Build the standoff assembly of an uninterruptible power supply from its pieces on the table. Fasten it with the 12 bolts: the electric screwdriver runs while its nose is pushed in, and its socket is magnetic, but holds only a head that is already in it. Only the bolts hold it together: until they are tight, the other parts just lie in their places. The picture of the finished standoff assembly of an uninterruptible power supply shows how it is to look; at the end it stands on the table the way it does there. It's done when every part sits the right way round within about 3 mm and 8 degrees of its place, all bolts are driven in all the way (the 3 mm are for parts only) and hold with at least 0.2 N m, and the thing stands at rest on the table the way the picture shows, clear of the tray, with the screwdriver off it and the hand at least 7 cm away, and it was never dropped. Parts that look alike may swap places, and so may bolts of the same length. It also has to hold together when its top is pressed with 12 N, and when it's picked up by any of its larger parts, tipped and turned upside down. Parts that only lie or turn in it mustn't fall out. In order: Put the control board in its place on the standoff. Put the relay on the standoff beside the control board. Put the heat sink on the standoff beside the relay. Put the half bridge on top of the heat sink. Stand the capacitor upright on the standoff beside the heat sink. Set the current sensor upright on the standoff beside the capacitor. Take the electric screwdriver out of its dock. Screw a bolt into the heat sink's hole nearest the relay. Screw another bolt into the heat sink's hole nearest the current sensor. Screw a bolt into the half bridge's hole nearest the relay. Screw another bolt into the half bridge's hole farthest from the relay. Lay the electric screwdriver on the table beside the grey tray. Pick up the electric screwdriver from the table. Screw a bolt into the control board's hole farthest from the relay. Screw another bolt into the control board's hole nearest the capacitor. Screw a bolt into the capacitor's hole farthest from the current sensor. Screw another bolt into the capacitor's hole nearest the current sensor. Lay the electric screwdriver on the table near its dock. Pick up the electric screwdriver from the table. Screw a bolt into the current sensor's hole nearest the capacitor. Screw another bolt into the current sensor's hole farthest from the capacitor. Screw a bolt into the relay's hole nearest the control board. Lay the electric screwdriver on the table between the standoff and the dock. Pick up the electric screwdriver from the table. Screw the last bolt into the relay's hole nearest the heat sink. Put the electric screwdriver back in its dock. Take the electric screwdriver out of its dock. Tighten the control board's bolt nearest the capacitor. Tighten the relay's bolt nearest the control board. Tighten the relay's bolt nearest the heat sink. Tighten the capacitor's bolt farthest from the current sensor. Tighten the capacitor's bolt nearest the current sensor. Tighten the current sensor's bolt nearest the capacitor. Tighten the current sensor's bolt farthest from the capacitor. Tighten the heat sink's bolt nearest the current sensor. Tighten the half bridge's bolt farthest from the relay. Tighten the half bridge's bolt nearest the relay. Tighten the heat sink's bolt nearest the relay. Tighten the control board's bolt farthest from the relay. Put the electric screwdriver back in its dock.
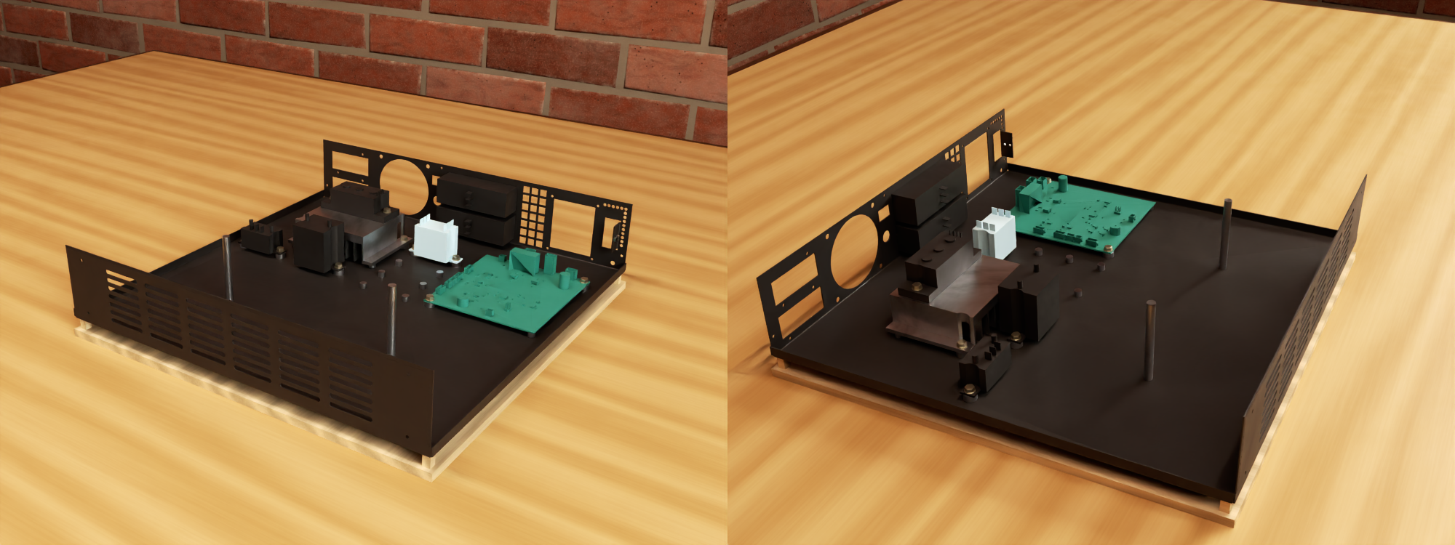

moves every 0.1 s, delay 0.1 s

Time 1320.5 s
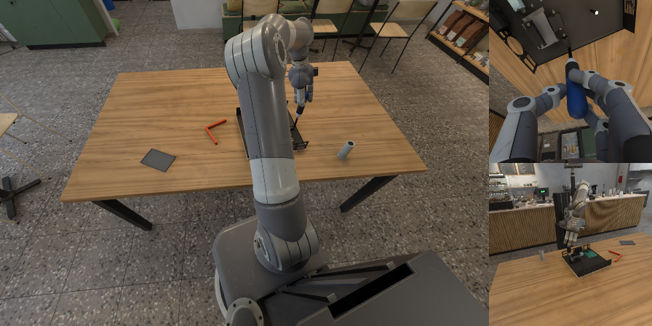C557 R568643431530595500527492596025t500483675i530505673m500532680r470506674e506553345 E478557

hold
hold
hold
hold
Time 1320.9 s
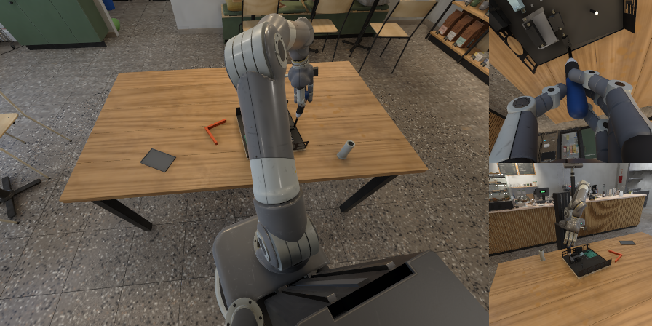C557 R568643431530595500527492596025t500483675i530505673m500532680r470506674e507553345 E478557

hold
hold
hold
hold
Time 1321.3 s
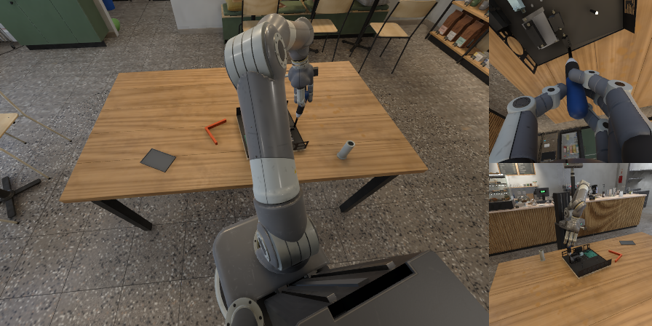C557 R568643431530595500527492596025t500483675i530505673m500532680r470506674e507553345 E478557

hold
hold
R500500500
R500501500
